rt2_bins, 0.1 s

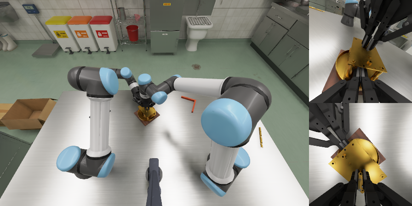R 426 47 111, 0 0 -100, -6 -100 0, 9. L 492 85 64, -83 -44 -35, -56 75 36, 1. Camera -86 -1 856, 60 -1 -80, -2 -100 0

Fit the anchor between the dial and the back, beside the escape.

0 128 128 128 128 128 128 255 128 127 129 129 123 125 254
